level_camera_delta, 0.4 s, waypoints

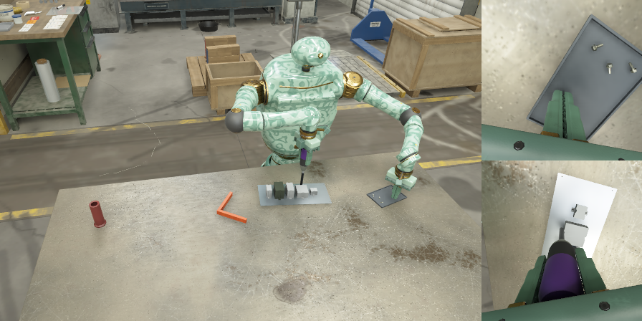R 280 916 1252, 1 100 0, 50 0 -86, 37. L 691 1074 1204, 0 100 0, -71 0 70, 2. Base. Camera 1090, 1 59 80, 100 -1 0

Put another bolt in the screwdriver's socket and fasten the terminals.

R498468503500499500484 L487480497499491505498 B500500500
